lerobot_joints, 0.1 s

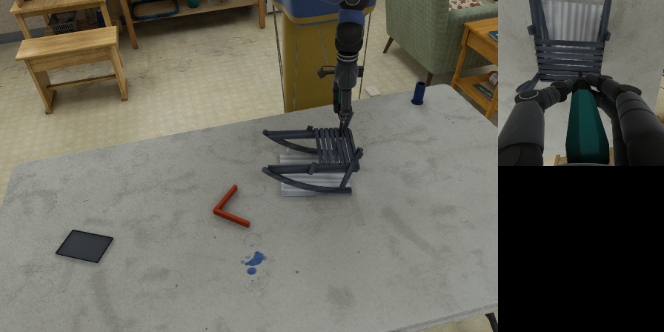R joints 112 34 -120 98 -71 17 -15, 802 -219 245, -3 1 -100, -97 24 3, 17, tips 0 -23 176, 15 16 177, -15 19 177. Torso joints 726. Base. Camera 1864 -687 1038, -74 11 -66, 20 98 -7
{"j1.pos": 111.8, "j2.pos": 33.7, "j3.pos": -120.2, "j4.pos": 97.6, "j5.pos": -70.8, "j6.pos": 17.0, "j7.pos": -14.6, "grip.pos": 11, "thumb_x.pos": 0.0, "thumb_y.pos": -22.8, "thumb_z.pos": 176.1, "index_x.pos": 15.2, "index_y.pos": 15.6, "index_z.pos": 177.5, "middle_x.pos": -15.2, "middle_y.pos": 18.6, "middle_z.pos": 177.1, "t1.pos": 725.9, "forward.pos": 0.0, "left.pos": 0.0, "turn_left.pos": 0.0}

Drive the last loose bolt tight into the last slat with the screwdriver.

{"j1.pos": 111.4, "j2.pos": 33.8, "j3.pos": -120.3, "j4.pos": 97.7, "j5.pos": -70.6, "j6.pos": 16.5, "j7.pos": -14.5, "grip.pos": 2, "thumb_x.pos": 0.0, "thumb_y.pos": -2.2, "thumb_z.pos": 167.4, "index_x.pos": 15.2, "index_y.pos": -0.8, "index_z.pos": 170.5, "middle_x.pos": -15.2, "middle_y.pos": 1.7, "middle_z.pos": 170.2, "t1.pos": 726.1, "forward.pos": 0.0, "left.pos": 0.0, "turn_left.pos": 0.0}
